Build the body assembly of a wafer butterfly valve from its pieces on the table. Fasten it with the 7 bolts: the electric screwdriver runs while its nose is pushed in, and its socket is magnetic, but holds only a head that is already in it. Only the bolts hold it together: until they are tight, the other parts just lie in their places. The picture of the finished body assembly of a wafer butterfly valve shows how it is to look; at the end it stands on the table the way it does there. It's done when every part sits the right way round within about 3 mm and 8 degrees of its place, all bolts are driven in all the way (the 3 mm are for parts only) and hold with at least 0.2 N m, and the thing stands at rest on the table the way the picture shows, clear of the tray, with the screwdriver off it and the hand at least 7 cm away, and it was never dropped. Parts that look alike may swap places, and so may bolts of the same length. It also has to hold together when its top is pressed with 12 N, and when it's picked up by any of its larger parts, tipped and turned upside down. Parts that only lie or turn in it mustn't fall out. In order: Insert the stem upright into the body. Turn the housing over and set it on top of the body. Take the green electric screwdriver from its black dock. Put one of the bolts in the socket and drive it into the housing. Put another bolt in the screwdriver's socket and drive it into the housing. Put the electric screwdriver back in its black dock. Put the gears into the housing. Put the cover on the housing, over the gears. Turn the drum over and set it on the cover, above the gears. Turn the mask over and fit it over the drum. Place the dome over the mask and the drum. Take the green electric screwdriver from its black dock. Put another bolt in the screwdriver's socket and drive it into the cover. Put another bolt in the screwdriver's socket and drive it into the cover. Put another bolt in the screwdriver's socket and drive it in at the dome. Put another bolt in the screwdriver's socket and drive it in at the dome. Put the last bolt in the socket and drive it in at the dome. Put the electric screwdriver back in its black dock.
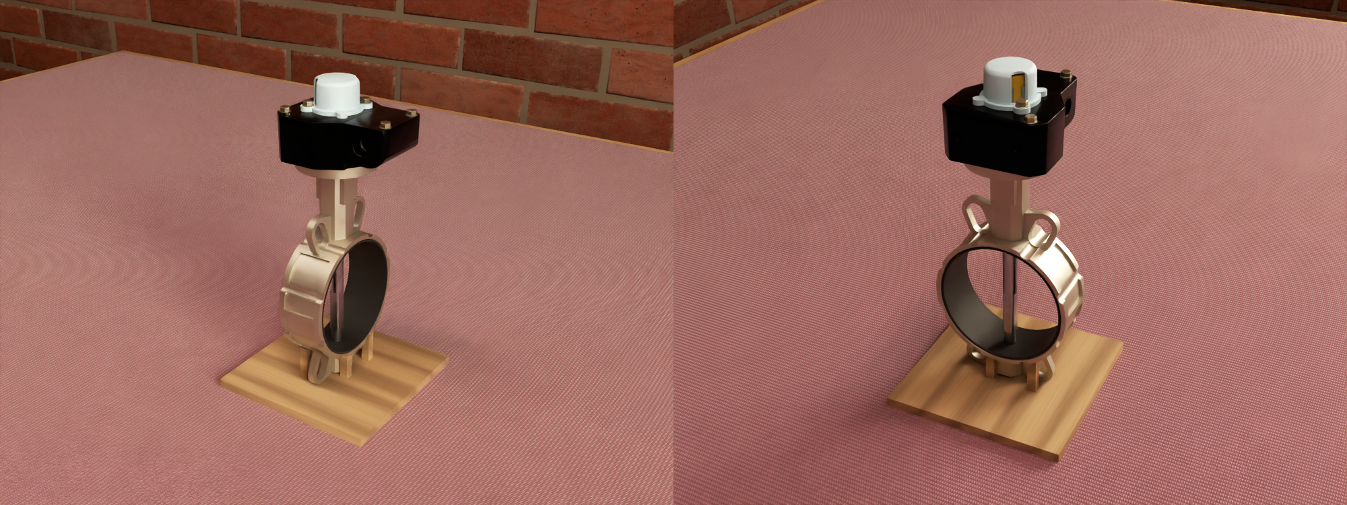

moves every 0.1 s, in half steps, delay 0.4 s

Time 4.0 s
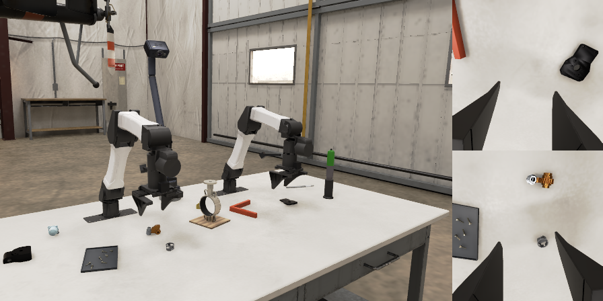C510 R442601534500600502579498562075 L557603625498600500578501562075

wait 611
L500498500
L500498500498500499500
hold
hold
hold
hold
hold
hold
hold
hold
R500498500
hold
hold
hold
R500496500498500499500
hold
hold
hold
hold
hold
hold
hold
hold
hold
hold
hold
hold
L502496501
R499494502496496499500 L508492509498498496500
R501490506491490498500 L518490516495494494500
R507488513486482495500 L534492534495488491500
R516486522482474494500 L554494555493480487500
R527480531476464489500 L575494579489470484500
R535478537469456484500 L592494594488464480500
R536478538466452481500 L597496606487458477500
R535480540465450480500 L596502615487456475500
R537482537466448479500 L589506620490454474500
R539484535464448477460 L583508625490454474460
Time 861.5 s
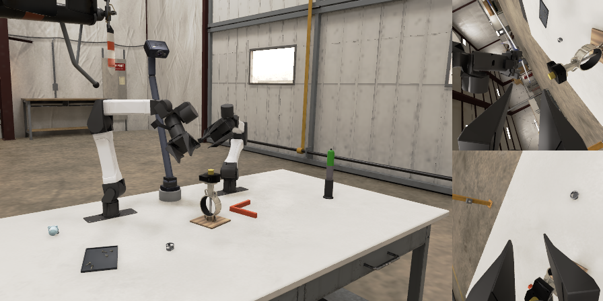C510 R466559554539569438417555509045 L479559632468519407563578494042

R517660429525504527500
R513660431524504521500
R503660434525504517500
R494658439523504513500
R488646447521504512500 L500502497
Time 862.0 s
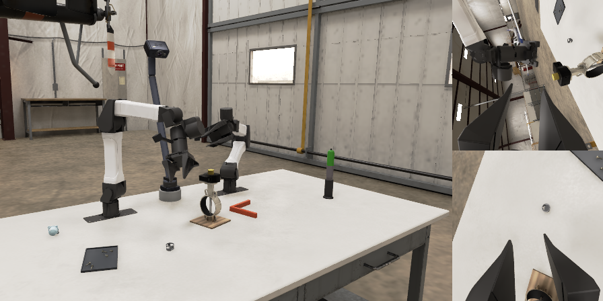C510 R462577542514583446407530522045 L478556631472510405548587495042

R488630457519502508500
R493598469516500505500
R498570480
hold
hold
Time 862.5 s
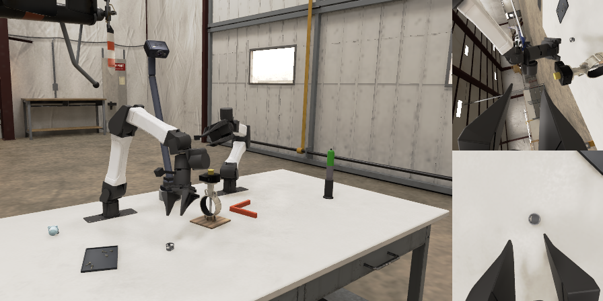C510 R460603530500590456406514530045 L479556631473509404547588495042

R503524500
hold
hold
hold
hold
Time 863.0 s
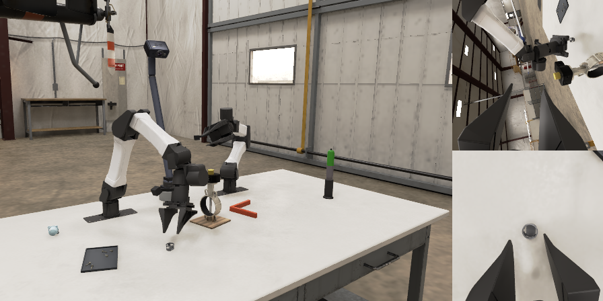C510 R459614525497592461406511532045 L479556631473509404547588495042

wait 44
R497520500
R501516496503500502500
R500518490502502504500
R498532486504504508500
R496546482506506512500
R495552481507506513500
R495548481506506512500
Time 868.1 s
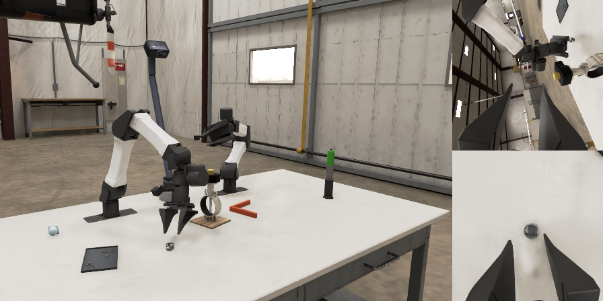C510 R459614525498592461406511532045 L479556631473509404547588495042

R494536485505506509500
R494524488
hold
hold
hold
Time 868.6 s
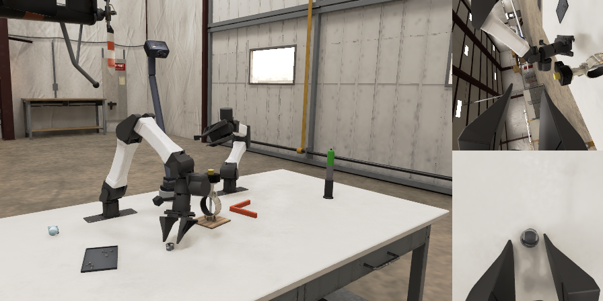C510 R459622524492593465406504534045 L479556631473509404547588495042

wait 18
R499504494500502503474
hold
hold
hold
hold
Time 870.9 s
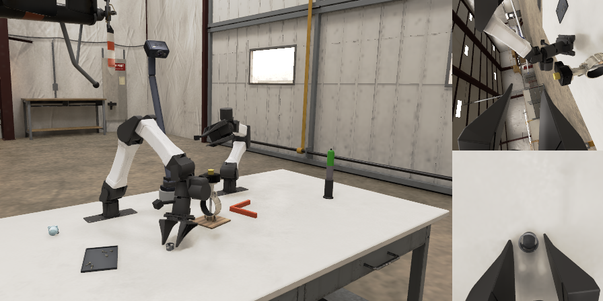C510 R458623523490593466406503535045 L479556631473509404547588495042

hold
R501504493500502500490
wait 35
R499504494
R501488496498502499500 L499504492
R502470497496502495500 L497508485496498502500
R507452501498502493500 L492512474492498501500
R514434505499502489500 L488516463487498500500
R524402511498502483500 L488516460484498501500
R536370515495504474500 L491508463484498501500
R545348527495506464500 L495496474484498501500
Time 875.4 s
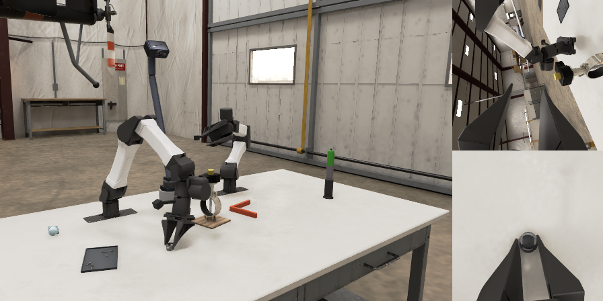C510 R458623523490593466406503535026 L478556631473508404546588494042

R551336542496508456500
R550336559498510450500
R547342570503512447500
R544352577507512445500
R540364582511512443500
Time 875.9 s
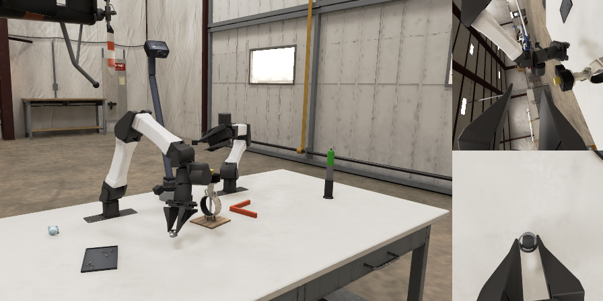C510 R462609524498593463407512535026 L477559626473504404546588490042

R538388585514510443500
R538414588515508441500
R538434591518508441500
R544446590519506439500
R547456590522504439500
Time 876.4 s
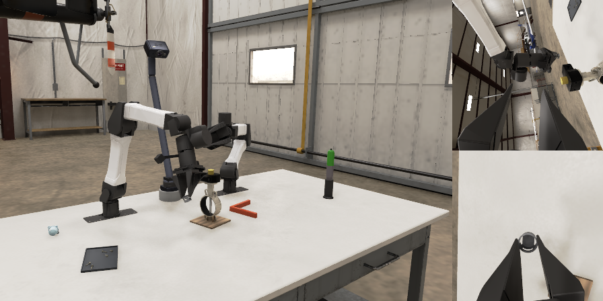C510 R472584534524589462416539538026 L476556625473500404545588487042

R551456591525504438500
R553450592528502438500
R550442595529500436500
R546438597531498438500
R539438599532496439500
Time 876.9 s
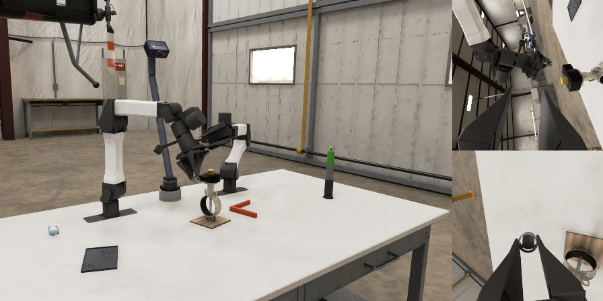C510 R477573548548581468431558544026 L476556625473500404545588487042

R534436600534492440500
R528436601537490443500
R523434601539488444500
R517432602540486445500
R513430607542484446500
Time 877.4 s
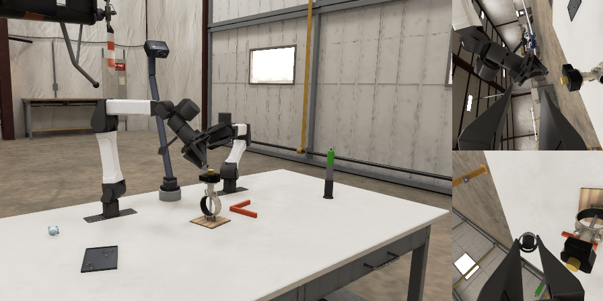C510 R484565564571567479450570552026 L476556625473500404545588487042

R508432607542482449500
R502434608542478452500
R495440608544476453500
R489452605544474456500
R482464605546472457500
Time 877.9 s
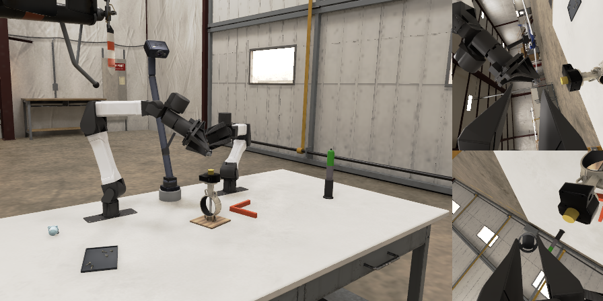C510 R486556580588547495466571562026 L476556625473500404545588487042

R476482606546470460500
R471500606546468460500
R465514604545466462500
R457520601544464463500
R456518592543466465500
